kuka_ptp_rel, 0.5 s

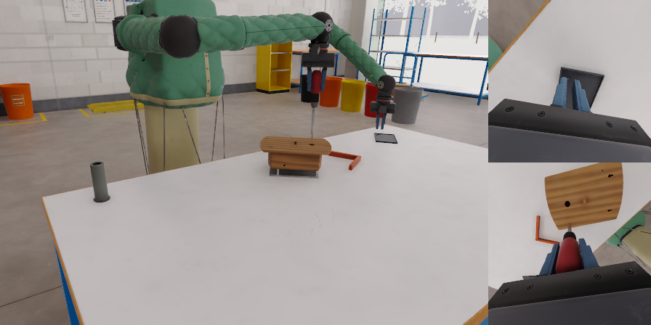R joints 90 7 -85 98 -91 94 -51, 656 231 295, 1 0 -100, -63 -78 -1, 35. L joints -1 98 -30 95 -84 58 129, 535 819 45, 0 1 -100, 79 62 0, 12. Torso joints 681. Camera 1578 -705 477, -78 53 -34, 56 83 1

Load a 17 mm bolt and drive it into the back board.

R: GRIP(25.1)
L: PTP_REL {A1 -0.27, A2 -0.73, A3 0.15, A4 -0.37, A5 -0.63, A6 -0.08, A7 0.03}
